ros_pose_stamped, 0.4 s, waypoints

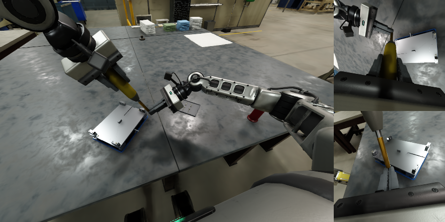R 445 -67 110, -1 88 -48, 100 0 -1, 2. L 443 15 263, 30 -36 -89, -18 89 -42, 34. Base. Head -18 47. Camera 116 -25 457, 65 -21 -73, -31 -95 0
right_pose: {position: {x: 0.4449, y: -0.0669, z: 0.1096}, orientation: {x: -0.609, y: -0.608, z: -0.357, w: 0.364}}
right_gripper: {position: 0.0017}
left_pose: {position: {x: 0.4434, y: 0.0147, z: 0.2629}, orientation: {x: -0.121, y: 0.963, z: -0.201, w: 0.130}}
left_gripper: {position: 0.0336}
base: {forward: 0.0000, left: 0.0000, turn_left: 0.000}
head: {pan: -0.317, tilt: 0.818}

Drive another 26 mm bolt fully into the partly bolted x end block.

right_pose: {position: {x: 0.4448, y: -0.0678, z: 0.1059}, orientation: {x: -0.607, y: -0.607, z: -0.361, w: 0.365}}
right_gripper: {position: 0.0173}
left_pose: {position: {x: 0.4429, y: 0.0134, z: 0.2601}, orientation: {x: -0.121, y: 0.963, z: -0.204, w: 0.129}}
left_gripper: {position: 0.0000}
head: {pan: -0.316, tilt: 0.818}
